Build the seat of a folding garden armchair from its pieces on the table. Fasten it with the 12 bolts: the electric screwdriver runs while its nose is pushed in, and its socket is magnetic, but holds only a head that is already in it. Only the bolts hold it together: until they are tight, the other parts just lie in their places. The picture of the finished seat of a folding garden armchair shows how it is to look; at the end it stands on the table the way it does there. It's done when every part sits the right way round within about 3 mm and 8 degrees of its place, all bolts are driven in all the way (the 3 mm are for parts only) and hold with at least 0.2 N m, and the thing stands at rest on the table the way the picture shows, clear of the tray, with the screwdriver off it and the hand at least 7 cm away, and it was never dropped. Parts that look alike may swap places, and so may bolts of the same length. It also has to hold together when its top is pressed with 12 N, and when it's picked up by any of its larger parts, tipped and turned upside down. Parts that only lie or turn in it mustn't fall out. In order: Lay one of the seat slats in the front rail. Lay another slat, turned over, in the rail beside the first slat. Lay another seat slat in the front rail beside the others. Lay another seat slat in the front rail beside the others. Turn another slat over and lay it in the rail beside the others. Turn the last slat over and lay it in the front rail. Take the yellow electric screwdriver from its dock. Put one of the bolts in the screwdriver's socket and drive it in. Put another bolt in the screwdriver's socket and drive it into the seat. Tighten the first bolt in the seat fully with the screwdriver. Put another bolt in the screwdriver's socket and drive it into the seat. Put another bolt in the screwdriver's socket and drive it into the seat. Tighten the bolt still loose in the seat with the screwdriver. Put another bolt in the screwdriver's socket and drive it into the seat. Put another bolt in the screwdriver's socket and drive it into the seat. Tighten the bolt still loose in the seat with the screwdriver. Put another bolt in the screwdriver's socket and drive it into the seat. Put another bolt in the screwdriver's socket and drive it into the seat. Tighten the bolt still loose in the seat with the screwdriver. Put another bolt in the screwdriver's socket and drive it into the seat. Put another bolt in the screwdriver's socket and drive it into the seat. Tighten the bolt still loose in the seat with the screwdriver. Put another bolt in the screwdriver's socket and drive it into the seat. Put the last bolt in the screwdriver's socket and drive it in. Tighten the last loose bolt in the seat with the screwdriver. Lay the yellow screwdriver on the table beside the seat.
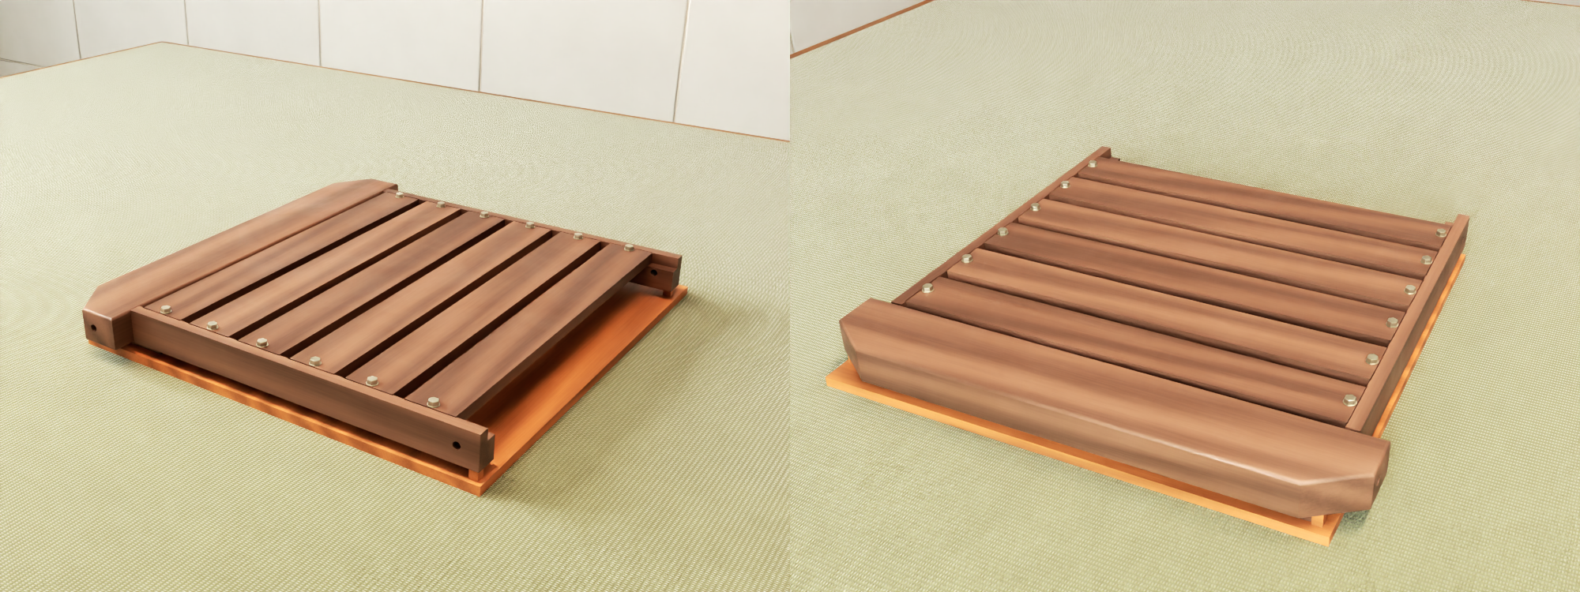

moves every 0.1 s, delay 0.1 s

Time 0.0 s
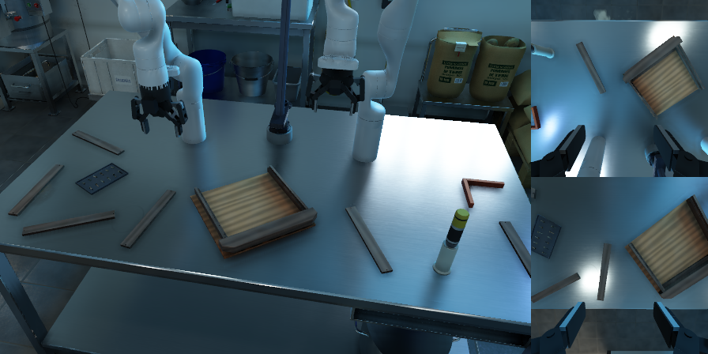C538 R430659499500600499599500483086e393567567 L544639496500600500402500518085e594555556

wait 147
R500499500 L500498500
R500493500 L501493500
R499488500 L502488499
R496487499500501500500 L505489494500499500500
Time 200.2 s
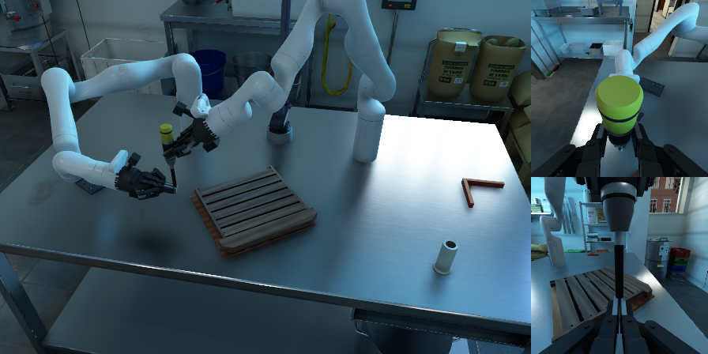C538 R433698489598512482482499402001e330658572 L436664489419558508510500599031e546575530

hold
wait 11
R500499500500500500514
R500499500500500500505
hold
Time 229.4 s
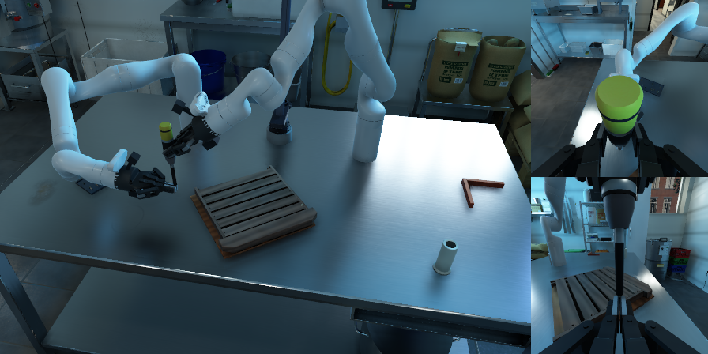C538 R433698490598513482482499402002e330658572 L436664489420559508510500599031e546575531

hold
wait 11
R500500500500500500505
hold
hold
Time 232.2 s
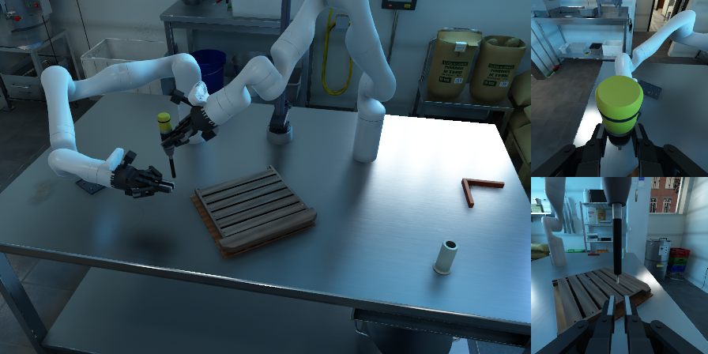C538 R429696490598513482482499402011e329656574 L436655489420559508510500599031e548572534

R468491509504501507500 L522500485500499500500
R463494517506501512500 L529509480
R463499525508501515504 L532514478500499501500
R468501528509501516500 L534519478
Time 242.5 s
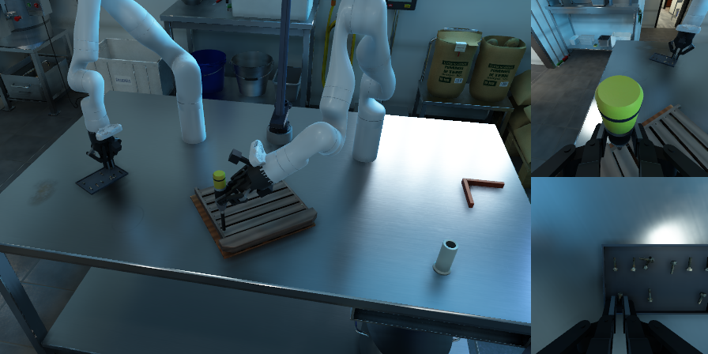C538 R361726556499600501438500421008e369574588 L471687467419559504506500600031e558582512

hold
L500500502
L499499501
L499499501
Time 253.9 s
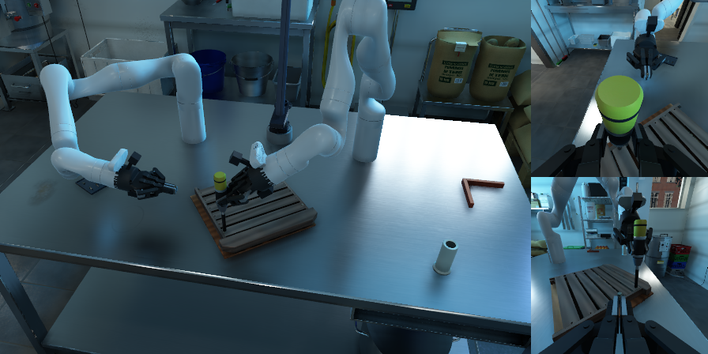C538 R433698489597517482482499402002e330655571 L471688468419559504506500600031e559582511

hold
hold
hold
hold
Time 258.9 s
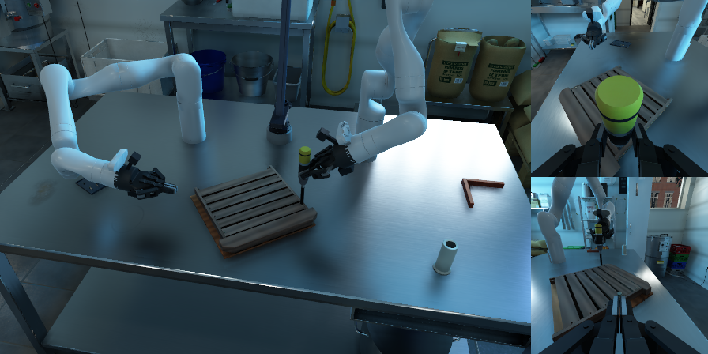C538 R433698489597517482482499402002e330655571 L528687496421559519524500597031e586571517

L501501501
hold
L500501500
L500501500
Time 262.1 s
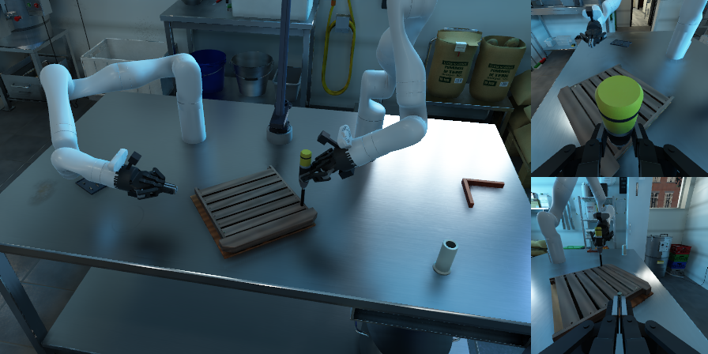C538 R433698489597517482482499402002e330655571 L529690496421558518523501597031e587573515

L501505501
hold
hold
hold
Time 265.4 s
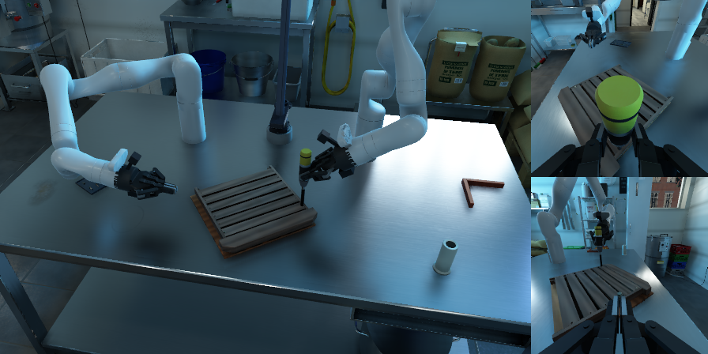C538 R433698489597517482482499402002e330655571 L529689496421558519524501597031e587572516

L500496500
hold
hold
hold
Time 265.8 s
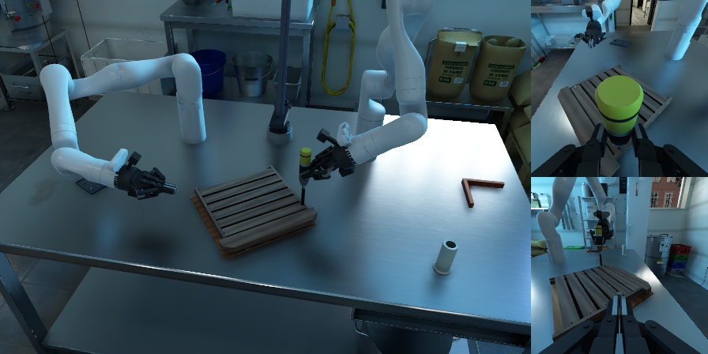C538 R433698489597517482482499402002e330655571 L529688496421559519524500597031e587571517

hold
L500499499
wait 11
L500497500
L500494501
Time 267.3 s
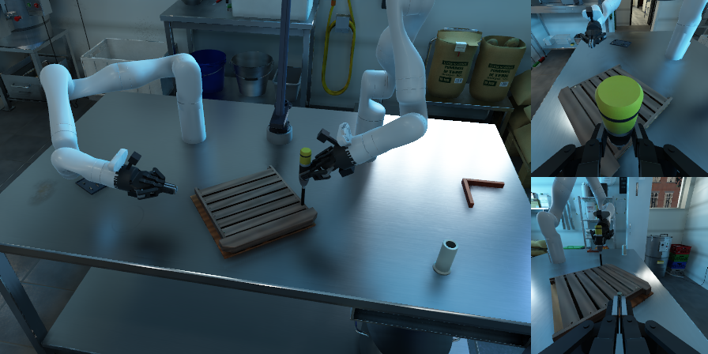C538 R433698489597517482482499402002e330655571 L529688496421559519524500597031e587571517

L500492500
L501491500
L501487500
L497481499
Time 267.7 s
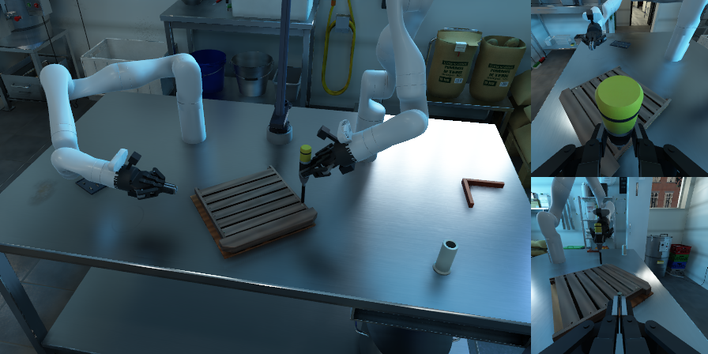C538 R433698489597517482482499402002e330655571 L529685496421559519524500597031e587569520

L491475498500499500500
L480474498
L466476497500499500500
L456480497500499500500
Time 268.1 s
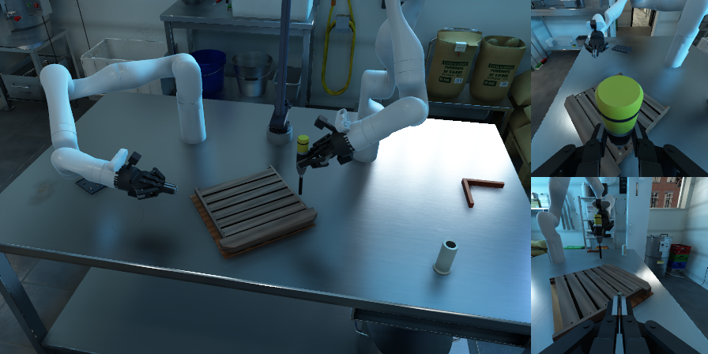C538 R433698489597516482482499402002e330655571 L523675495421559519523500597031e584565529

L454483497500498500500
L454485497499497501500
L453487498499497501500
L452487497
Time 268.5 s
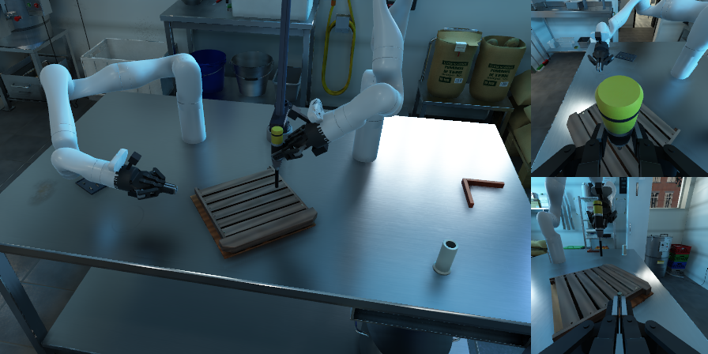C538 R433698489597517482482499402002e330655571 L504668494421559517520500598031e578563533

L451487495500497500500
L451487494500497500500e480501506
L451487496499497500500
L452487495499497500500
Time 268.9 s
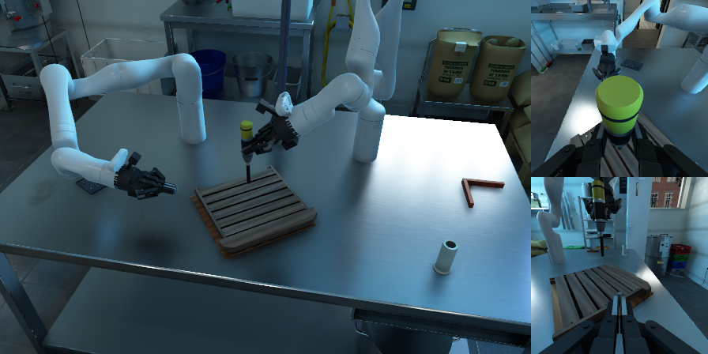C538 R433698489597517482482499402002e330655571 L483663492421559514517500598031e570564535

L453487496500497500500
L453487496
L453487496499498501500
L452488497499497501500
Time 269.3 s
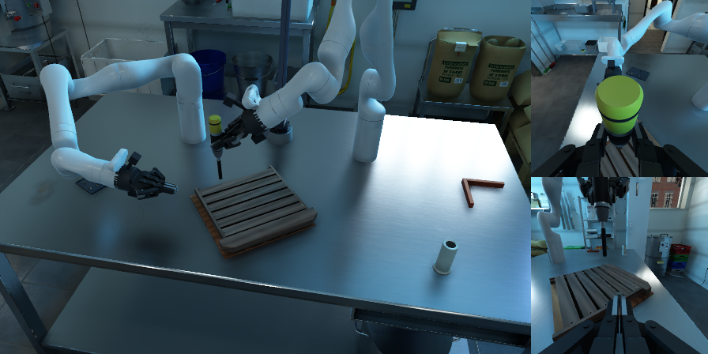C538 R433698489597517482482499402002e330655571 L463658491420559512514499599031e562566535

L452489497
L454490496500498500500
L460495495500498500500
L469500496
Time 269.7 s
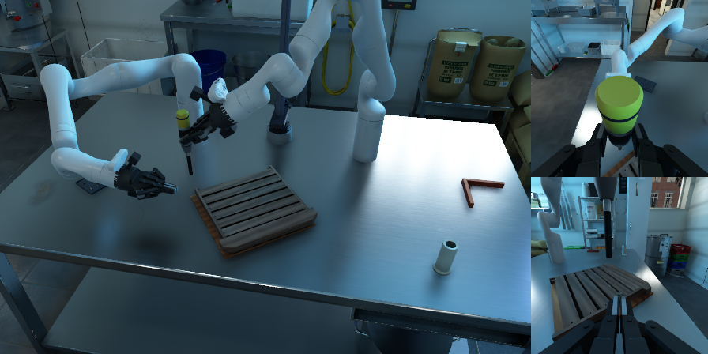C538 R433698489597517482482499402002e330655571 L443654489420559510512499599031e552570534

L482507497
L492511498
L497509499
L499506499
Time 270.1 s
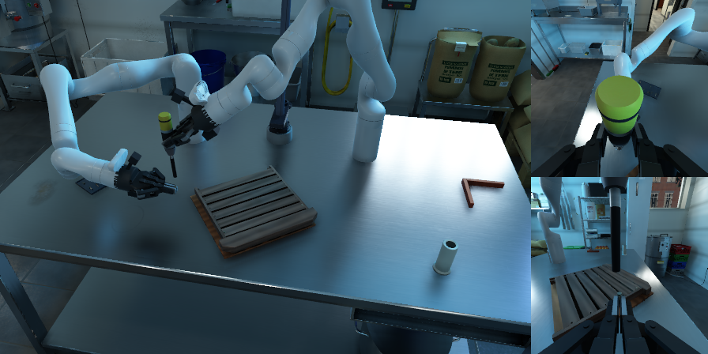C538 R433698489597517482482499402002e330655571 L436657489420559509511500599031e548573532

hold
hold
hold
hold
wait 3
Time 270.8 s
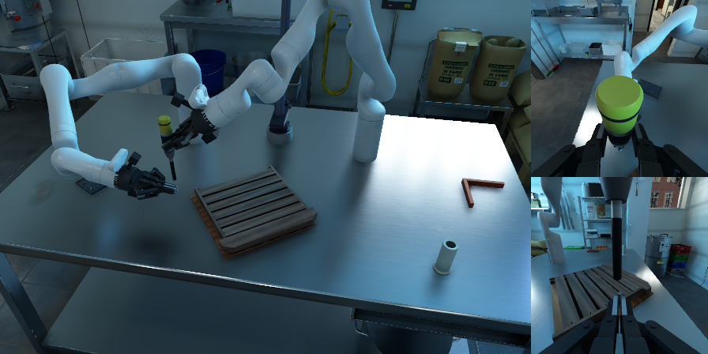C538 R433698489597517482482499402002e330655571 L436658489420559509511500599031e548573532

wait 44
L501501500
L501505500
L502509499500499500500
L501510499
L500507499
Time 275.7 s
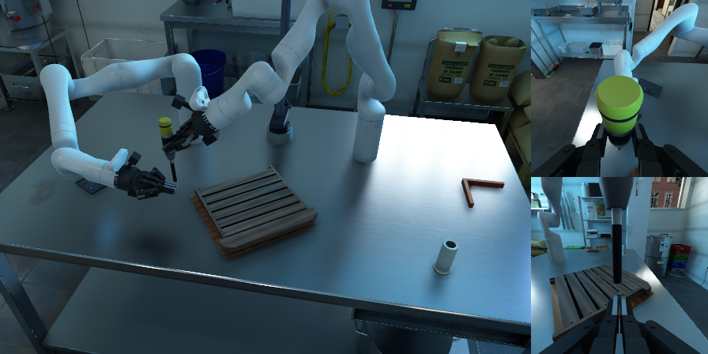C538 R433698489597517482482499402002e330655571 L436661488420559508510500600031e548574531

L500506500
L500505500
L500504499
L500502499
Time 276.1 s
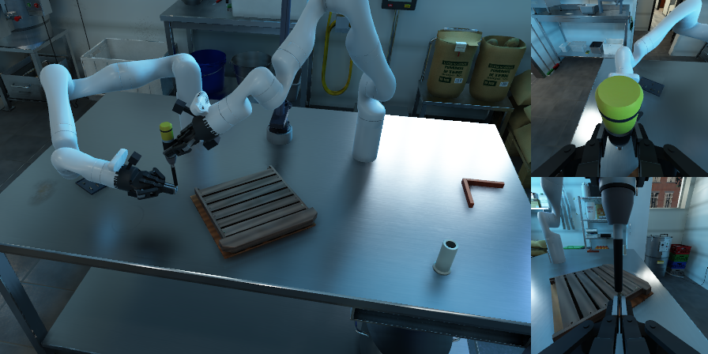C538 R433698489597517482482499402002e330655571 L436663488420559508510500600031e547575529

L501502500
L501503500
L500503501
L499503501
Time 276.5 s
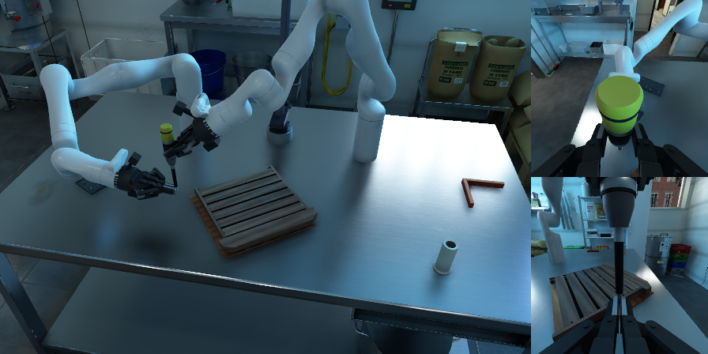C538 R433699489597517482482499402002e330655571 L436664488419559508510500600031e547575529

L498503501
R500498500 L498503501
hold
L499503501
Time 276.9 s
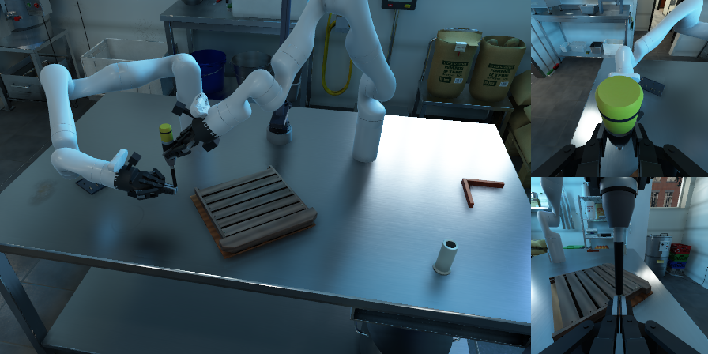C538 R433699489597517482482499402002e330655571 L436664488420559508510500600031e547575529

hold
hold
hold
hold
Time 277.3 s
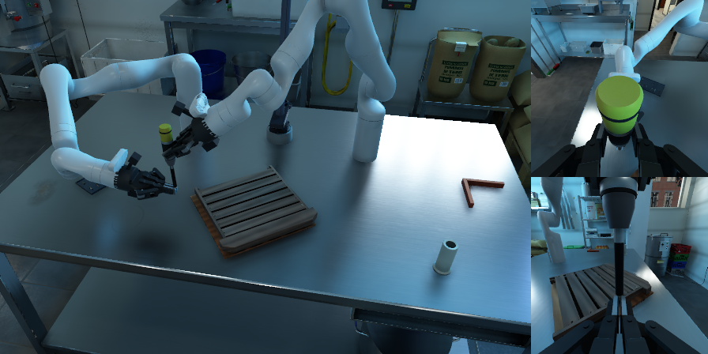C538 R433699489597517482482499402002e330655571 L436664488420559508510500600031e547575529

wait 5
L500503501
L500505501
L501508500
L501510500
L501510501
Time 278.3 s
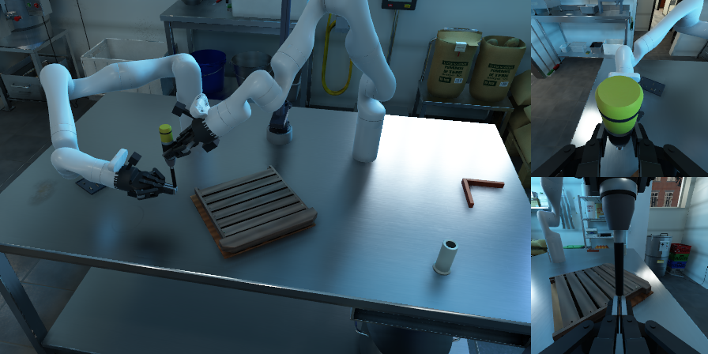C538 R433699489597517482482499402002e330654571 L436665488419559508510500600031e547575529

L501509501
L501509501
hold
L501506501
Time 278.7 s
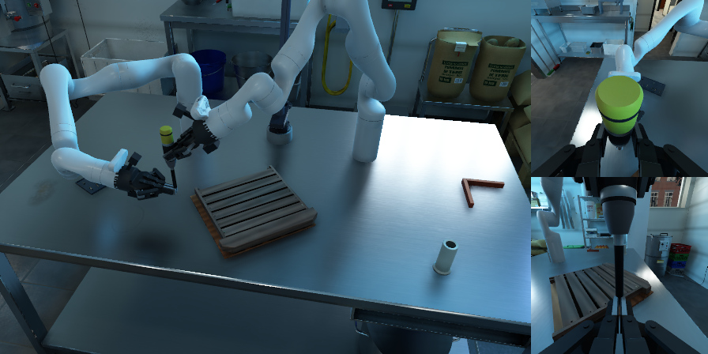C538 R433699489597517482482499402002e330655571 L436666488419558508510500600031e547576528

L501503501
L501500500
L500500500
hold
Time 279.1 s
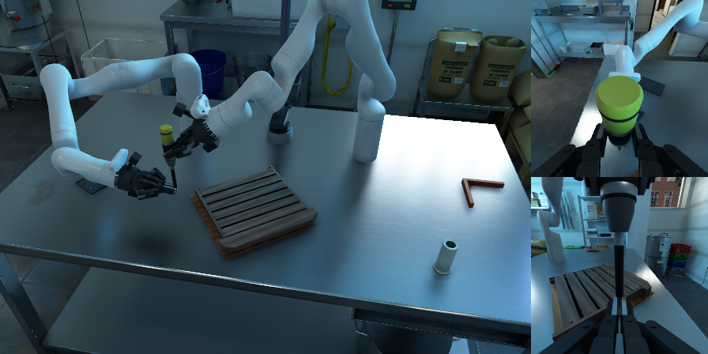C538 R433698489597517482482499402002e330654571 L436664488419559508510500600031e547575529

hold
L501503500
hold
hold
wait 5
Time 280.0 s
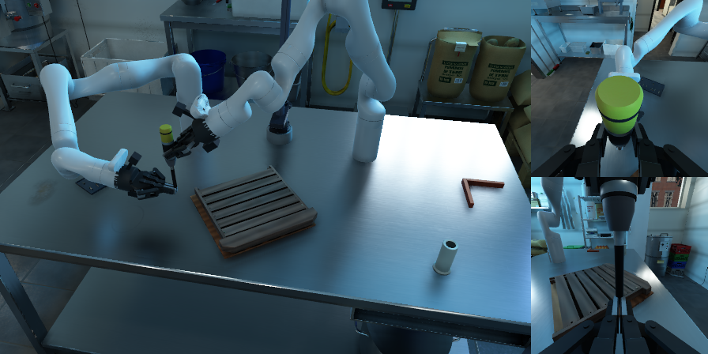C538 R433698489597517482482499402002e330655571 L436665488419559508510500600031e547575529

hold
hold
hold
hold
R500499500500500499505
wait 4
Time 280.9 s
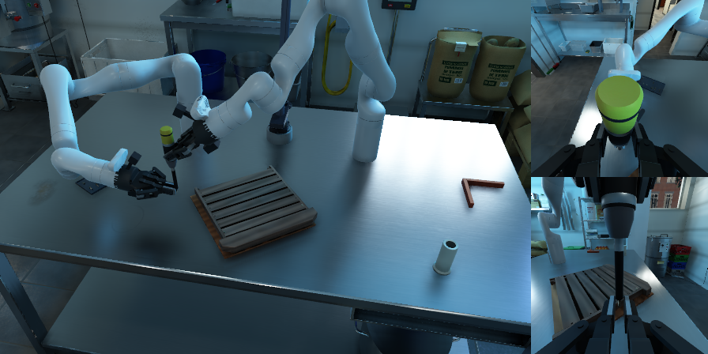C538 R433698489597516482482499402011e330655571 L436666488420559508510500600031e547576529

hold
hold
L499496501
L499493500
L500491500
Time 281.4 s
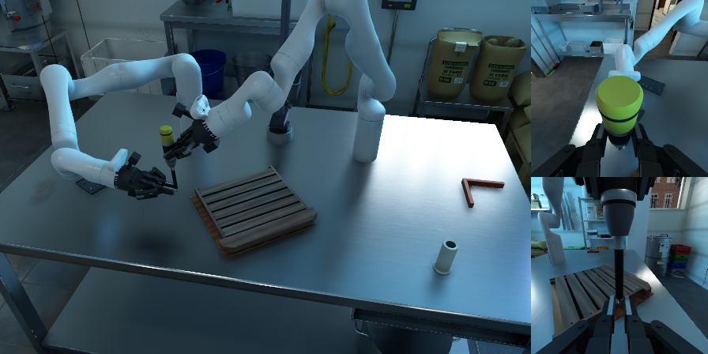C538 R433698489597516482482499402011e330655571 L436665488420559508510500600031e547575529

L501489500
R498500501 L501488499
R496498501 L500486500
R491497501 L500485500
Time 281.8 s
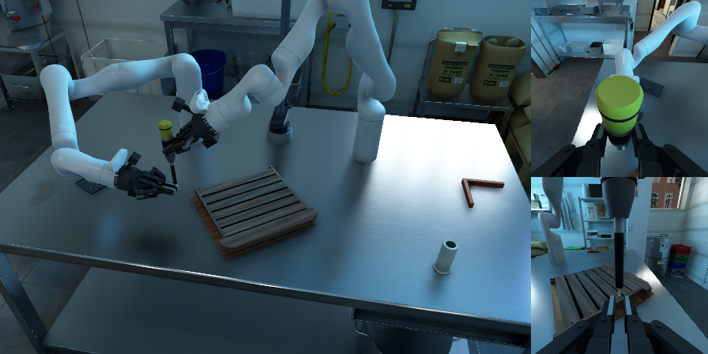C538 R432698489597516482482499402011e330655572 L436660488420559508510500600031e548574531

R487495502 L500486500
R479492505501500502500 L509491495
R472489508502500505500 L520500491
R464490512505501509500 L531510486e512498493
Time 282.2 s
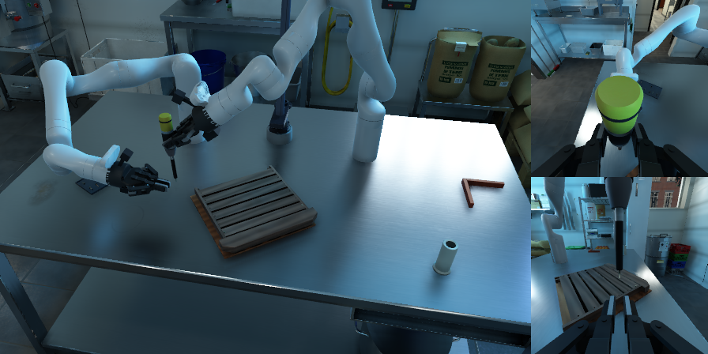C538 R424695491596519482482500402011e329649576 L440656486420559508510500600031e550572532

R460495517508501513504 L535517487500501501500
R459500519509502515500 L536520488
R461504520509502516500 L537523486
R463507520510502516500 L536525486
